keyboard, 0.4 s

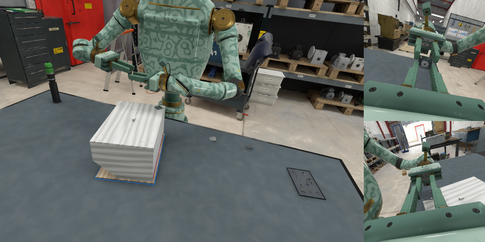R -190 256 817, 95 20 -24, -25 -1 -97, 31. L -170 282 811, -96 0 29, 29 0 96, 27. Base. Camera 574, 5 51 86, 100 -10 0

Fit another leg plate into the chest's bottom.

R> x6 L> a3 r1 w1
